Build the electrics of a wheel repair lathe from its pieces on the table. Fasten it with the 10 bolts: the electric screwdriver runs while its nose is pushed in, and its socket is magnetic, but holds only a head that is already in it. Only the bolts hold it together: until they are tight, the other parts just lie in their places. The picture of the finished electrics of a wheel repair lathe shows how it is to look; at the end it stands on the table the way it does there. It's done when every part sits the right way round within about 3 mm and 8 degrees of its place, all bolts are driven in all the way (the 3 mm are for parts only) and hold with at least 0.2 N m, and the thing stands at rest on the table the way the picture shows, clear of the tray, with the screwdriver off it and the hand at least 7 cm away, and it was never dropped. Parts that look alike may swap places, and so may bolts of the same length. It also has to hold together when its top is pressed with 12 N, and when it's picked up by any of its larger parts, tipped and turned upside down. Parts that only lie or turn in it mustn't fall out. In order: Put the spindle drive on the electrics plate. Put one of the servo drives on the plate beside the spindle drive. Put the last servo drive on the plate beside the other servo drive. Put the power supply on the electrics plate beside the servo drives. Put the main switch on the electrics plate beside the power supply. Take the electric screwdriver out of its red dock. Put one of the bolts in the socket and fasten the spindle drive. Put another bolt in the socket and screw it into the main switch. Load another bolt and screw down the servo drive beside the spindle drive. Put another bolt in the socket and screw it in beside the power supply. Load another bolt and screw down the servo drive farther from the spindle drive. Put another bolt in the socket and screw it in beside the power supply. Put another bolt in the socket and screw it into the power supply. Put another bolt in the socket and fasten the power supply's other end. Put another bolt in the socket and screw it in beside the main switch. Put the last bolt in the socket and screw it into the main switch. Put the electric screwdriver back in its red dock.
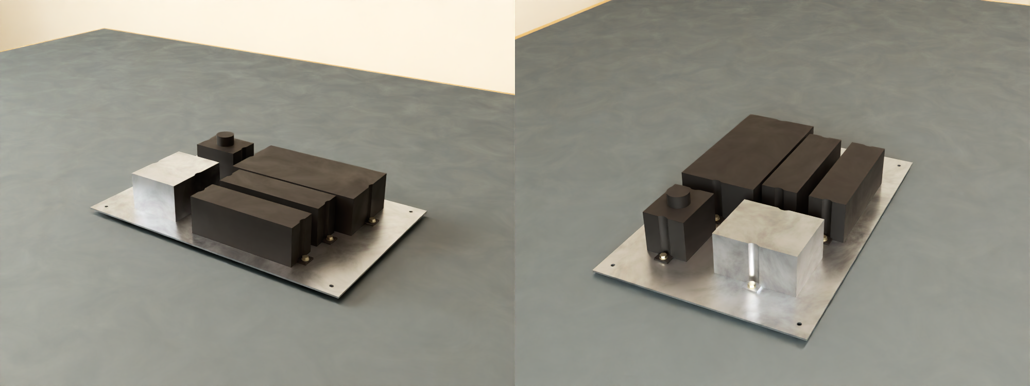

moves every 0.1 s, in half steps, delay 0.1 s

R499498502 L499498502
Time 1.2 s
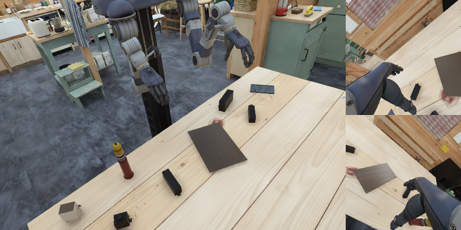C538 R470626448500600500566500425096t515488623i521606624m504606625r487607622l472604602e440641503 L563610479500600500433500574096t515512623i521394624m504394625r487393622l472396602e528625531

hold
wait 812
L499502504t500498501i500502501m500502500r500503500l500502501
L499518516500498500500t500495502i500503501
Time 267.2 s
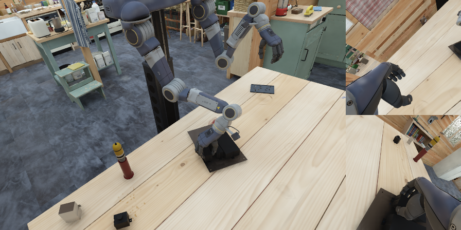C538 R519688409499600499402498481030t515522625i521567625m504567625r488567622l472562609e487632465 L606619496500600500447500585054t515488624i521419625m504419626r487418622l473416609e561633536

Rl500499500
R499498502
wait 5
Rm500498500l501500500
hold
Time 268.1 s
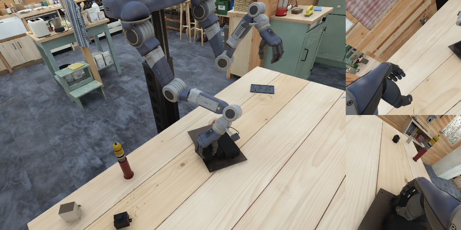C538 R519688409499600499402498482030t515522625i521567625m504567626r488567622l472562609e487631465 L606619496500600500447500585054t515488624i521419625m504419626r487418622l473416609e561633536

Ri500498500
hold
Rl500499500
hold
hold
Rm500497499
Rr500499500l499500500
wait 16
Rt500506499l501500500
Rt500503500i500499500m500499500r500499500l501500500
Rt500499500i500501500m500501500r500501500l500501500
Rt500498500i500502500m500502500r500502500l499502500
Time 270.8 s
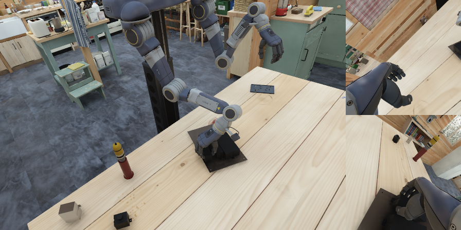C538 R519688409499600499402498482030t515522625i521567626m504567626r488567622l473562609e487631465 L606619496500600500447500585054t515488624i521419625m504419626r487418622l473416609e561633536

Rt500497500i500503500m500503500r500503500l499504500
Rt500496500i500504500m500504500r500504500l500505500
Rt500499500i500504500m500505500r500504500l500509500
Rt500501499m500503499l500510500
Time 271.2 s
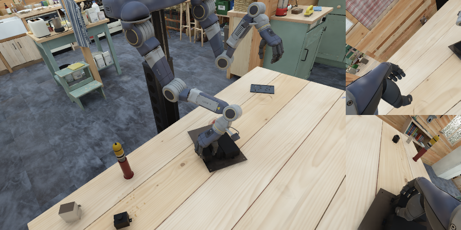C538 R519688409499600499402498482038t515518625i522571626m504571626r488571622l472567609e487631465 L606619496500600500447500585054t515488624i521419625m504419626r487418622l473416609e561633536

Rt500503499m500501499l500507500
R497492501
R497480501t500501500r500501500l501501500
R499472502499500497500
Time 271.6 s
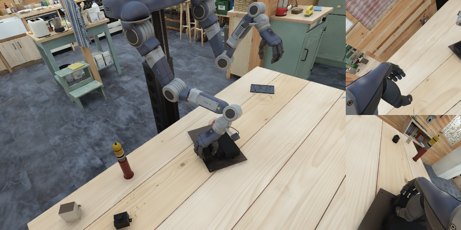C538 R519687409499600499402499482038t515520624i522573626m504573625r488573622l472575610e487632465 L606619496500600500447500585054t515488624i521419625m504419626r487418622l473416609e561633536

R499468502502498494500t500499500i499501499m500502500r500502500l500502500
R496476502504494486500t500495500i499505499m500505500r500505500l500505500
R493488503506492476500t500498500i500502500m500501500r500501500l500501500
R492498505509490468500t500492500i500508500m500507500r500507500l500507500
